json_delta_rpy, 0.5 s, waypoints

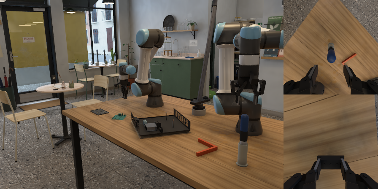R 168 -712 63, 0 0 -100, -27 -96 0, 44. L 453 601 300, 0 0 -100, 68 -73 0, 60. Camera 1423 1109 567, -61 -76 -22, -78 63 -3

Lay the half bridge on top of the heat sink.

{"right": {"position": {"x": 77.7, "y": 165.8, "z": 12.1}, "rotation": {"roll": 0.3, "pitch": 0.4, "yaw": -2.7}, "grip": 0.39}, "left": {"position": {"x": -0.1, "y": 0.2, "z": -0.1}, "rotation": {"roll": -0.1, "pitch": -0.1, "yaw": 0.0}}}
